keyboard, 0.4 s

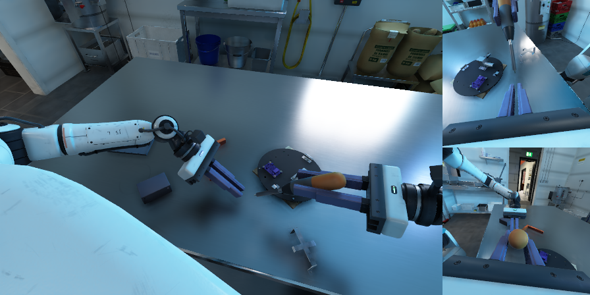R 174 381 246, -86 29 42, 45 6 89, 34. L 46 506 301, 73 62 -30, -38 1 -92, 9. Base. Head 33 48. Camera 1324, 0 74 68, 100 0 0

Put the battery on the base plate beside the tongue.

R> d46 r36 s52 k9 e2 l18 x34 L> a54 r13 w9 i8 e6 j7 z40
